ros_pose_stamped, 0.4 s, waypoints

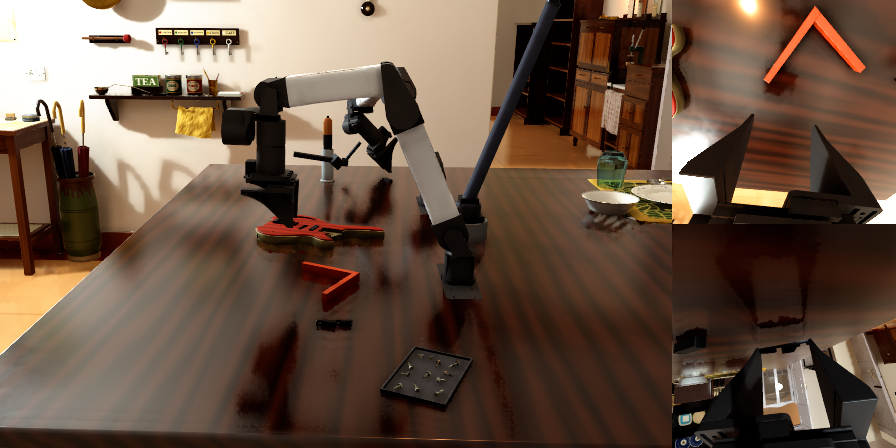R 178 -700 786, -67 -19 -72, 28 -96 0, 62. L 400 297 889, 3 2 -100, 1 100 2, 75. Camera 263 1599 1262, 4 -96 -28, -100 -4 1
right_pose: {position: {x: 0.1785, y: -0.7002, z: 0.7862}, orientation: {x: 0.918, y: 0.130, z: -0.372, w: 0.050}}
right_gripper: {position: 0.0624}
left_pose: {position: {x: 0.4002, y: 0.2972, z: 0.8889}, orientation: {x: 0.005, y: 1.000, z: 0.010, w: 0.014}}
left_gripper: {position: 0.0750}

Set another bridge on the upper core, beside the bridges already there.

right_pose: {position: {x: 0.1761, y: -0.7007, z: 0.7874}, orientation: {x: 0.918, y: 0.130, z: -0.372, w: 0.050}}
right_gripper: {position: 0.0609}
left_pose: {position: {x: 0.4001, y: 0.2970, z: 0.8889}, orientation: {x: 0.006, y: 1.000, z: 0.010, w: 0.014}}
